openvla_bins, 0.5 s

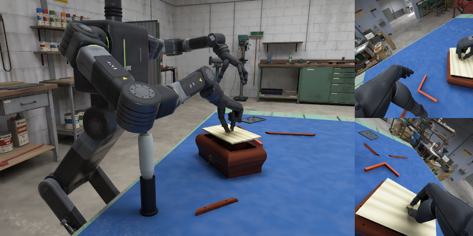R 192 36 962, 11 95 30, 94 -19 27, 0, tips 15 34 124, 16 53 126, 6 45 66, -10 42 58, -22 41 53. L 245 -170 1219, -12 99 1, -87 -11 49, 96, tips 15 12 123, 21 -106 124, 4 -106 125, -13 -107 122, -28 -104 102. Base. Camera 401, -1 -97 -24

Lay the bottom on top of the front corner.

130 125 125 127 129 126 0 128 128 128 128 128 128 128 128 128 128 128 128 128 128 128 127 127 127 128 128 128 255 128 128 128 128 128 128 128 128 128 128 128 128 128 128 128 128 128 128
